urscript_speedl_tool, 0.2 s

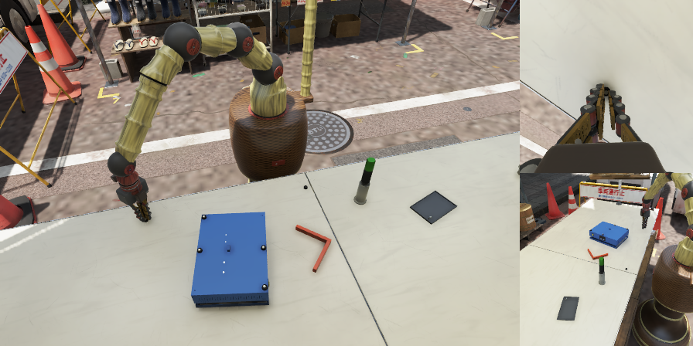R -473 934 736, -6 100 4, -51 0 -86, 6. Base. Camera 961, -3 70 71, 100 4 0

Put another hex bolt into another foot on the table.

speedl(in_tool([-0.012, 0.001, 0.005, -0.02, 0.33, 0.00]), a=5)
rq_move(243)
set_base([0.000, 0.000, 0.00])
